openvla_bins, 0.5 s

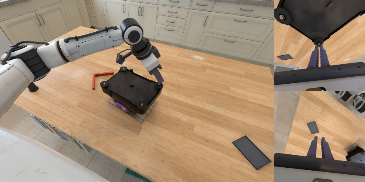R 403 111 271, 2 47 88, -100 -6 6, 16. L 102 -54 585, 46 48 74, -32 -69 65, 7. Base. Head 25 47. Camera 562, 0 -68 -73

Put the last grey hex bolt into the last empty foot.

128 128 128 128 128 128 31 123 133 130 139 154 103 0 128 128 128 128 128
